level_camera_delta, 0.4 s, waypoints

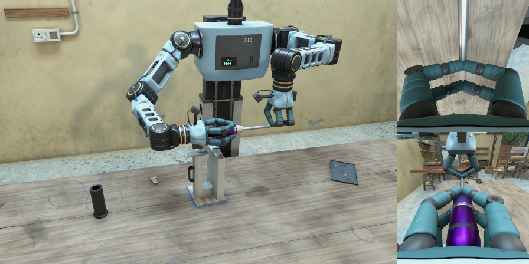R 101 434 848, 98 -1 19, 19 0 -98, 0, tips 20 -6 129, 19 5 131, -19 10 129, -19 -11 130. L 256 443 882, 0 100 0, -21 0 98, 0, tips 19 5 109, 19 -5 109, -19 -5 108, -19 5 108. Base. Camera 709, 0 46 89, 100 0 0

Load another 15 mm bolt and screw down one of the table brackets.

R501499500500501501500t499508496i500485492m500487495r500514494 L499500501500500500506t500507500i500495500m500495500r500504500 B500500500
